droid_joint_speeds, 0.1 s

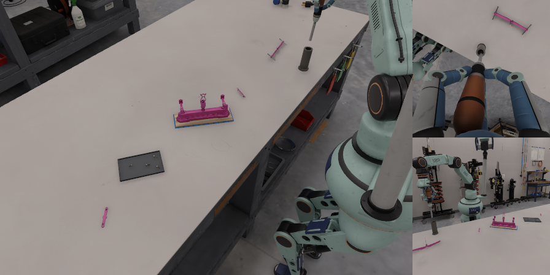R joints 54 40 56 9 80 35, 374 -488 287, 1 5 -100, 0 -100 -5, 21, tips 0 -28 145, 13 6 143, -12 7 142. Torso joints 253. Base. Camera -11 781 836, 42 -55 -73, -80 -60 -1

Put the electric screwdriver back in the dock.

[0.00, 0.03, -0.01, 0.00, -0.02, 0.00, 0.95, 0.000, 0.000, 0.009, 0.000, 0.000, 0.000, 0.000, 0.000, 0.000, 0.000, 0.000, 0.000, 0.00]
